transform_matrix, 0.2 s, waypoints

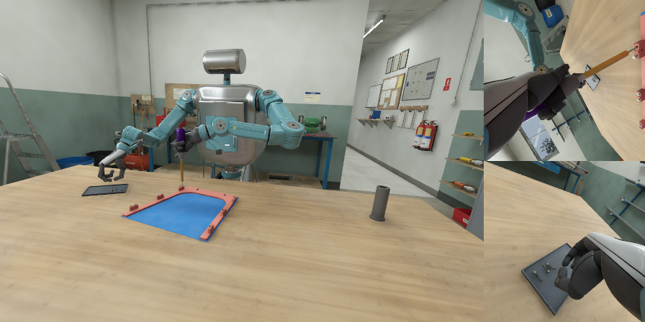R 627 -226 31, 14 26 -96, 91 -42 1, 0, tips 17 37 106, 19 57 108, 6 44 74. L 552 7 179, 87 -31 -37, 36 93 6, 0, tips 66 -95 79, 21 -30 75, 5 -27 62. Base. Camera 1187 598 353, -89 -40 -24, -42 91 4
right matrix: 0.397 0.908 0.135 0.627 0.870 -0.419 0.260 -0.226 0.292 0.015 -0.956 0.031; gripper: 0.000; thumb: 0.017 0.037 0.106; index: 0.019 0.057 0.108; middle: 0.006 0.044 0.074
left matrix: -0.328 0.360 0.873 0.552 0.188 0.931 -0.313 0.007 -0.926 0.062 -0.373 0.179; gripper: 0.000; thumb: 0.066 -0.095 0.079; index: 0.021 -0.030 0.075; middle: 0.005 -0.027 0.062
base: 0.000 0.000 0.000

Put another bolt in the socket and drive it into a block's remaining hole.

right matrix: 0.397 0.908 0.135 0.626 0.870 -0.419 0.259 -0.226 0.292 0.015 -0.956 0.032; thumb: 0.017 0.037 0.107; index: 0.018 0.057 0.108; middle: 0.006 0.043 0.074
left matrix: -0.332 0.361 0.872 0.551 0.190 0.931 -0.313 0.007 -0.924 0.062 -0.378 0.187; thumb: 0.065 -0.095 0.080; index: 0.022 -0.030 0.067; middle: 0.006 -0.032 0.057
